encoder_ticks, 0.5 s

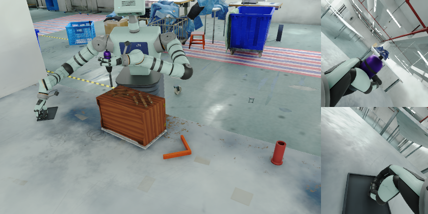R joints 18 57 0 90 65 -69 49, 539 -486 0, 5 13 -99, 94 -34 0, 0, tips 15 34 89, 16 46 91, 6 37 56. L joints 71 38 -43 111 33 -36 150, 550 -80 368, 1 -100 8, -100 -1 4, 0, tips 11 -38 97, 17 -27 98, 5 -37 69. Torso joints 180. Base. Camera 1683 390 750, -86 -13 -49, -13 99 -4
2252,2694,2051,3068,2784,1264,2606,0,15,34,89,16,46,91,6,37,56,2860,2486,1561,3308,2423,1637,3750,0,11,-38,97,17,-27,98,5,-37,69,180,0,0,2048

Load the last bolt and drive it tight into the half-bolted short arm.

2262,2728,2052,2976,3036,1309,2207,0,15,36,89,16,44,90,6,37,55,2863,2487,1560,3308,2427,1634,3750,0,25,-53,90,21,-9,83,5,-36,62,180,0,0,2048
